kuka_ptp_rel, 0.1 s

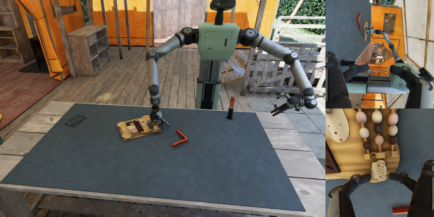R joints 62 52 -100 68 -49 -4 -14, 525 -436 30, 7 2 -100, -49 87 -2, 37, tips 0 -28 129, 23 101 131, 0 26 131, -23 101 131. L joints 48 66 -91 54 -2 102 -136, 449 409 270, -1 -100 0, 0 0 100, 43, tips 0 31 129, 23 -100 131, 0 -30 130, -23 -102 129. Torso joints 869. Base. Camera 1812 -234 987, -85 -10 -52, -11 99 0

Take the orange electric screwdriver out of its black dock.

R: PTP_REL {A1 0.90, A2 1.07, A3 0.41, A4 1.85, A5 -1.23, A6 -0.49, A7 0.51}
R: GRIP(37.5)
L: GRIP(43.8)
